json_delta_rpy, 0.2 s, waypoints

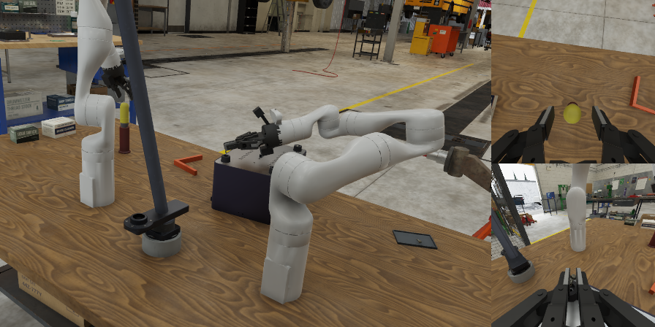R 317 27 207, -68 68 -28, 72 69 -7, 8. L 406 618 239, 49 8 -87, 16 -99 0, 57. Camera -730 -706 627, 79 51 -35, 57 -82 10

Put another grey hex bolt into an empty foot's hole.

{"right": {"position": {"x": -1.5, "y": -1.8, "z": 1.1}, "rotation": {"roll": 2.3, "pitch": -3.1, "yaw": 0.4}, "grip": 0.00}, "left": {"position": {"x": 0.0, "y": 0.1, "z": 0.0}}}
